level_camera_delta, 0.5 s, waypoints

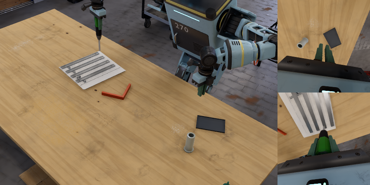R -212 1031 1859, 0 100 -1, -59 1 81, 33. L 330 1043 1267, 0 100 1, 80 -1 59, 9. Base. Camera 2036, 2 64 77, 100 -3 0

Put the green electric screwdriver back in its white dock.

R500499499499500499467 L500500499501500500501 B522575500
